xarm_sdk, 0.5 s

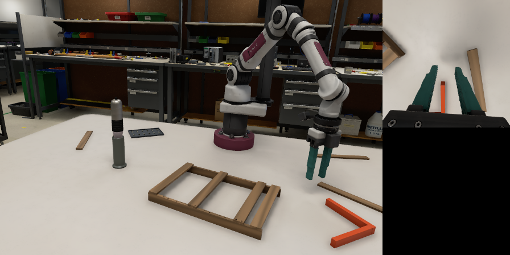R 324 283 63, -1 -1 -100, -58 82 -1, 34. Camera 1126 136 428, -91 -27 -31, -29 96 3
arm.set_servo_cartesian([324.2, 283.5, 62.7, -179.5, -0.7, -144.8])
arm.set_gripper_position(364)

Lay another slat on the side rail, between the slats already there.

arm.set_servo_cartesian([315.1, 381.9, 38.6, -179.9, -0.2, -126.8])
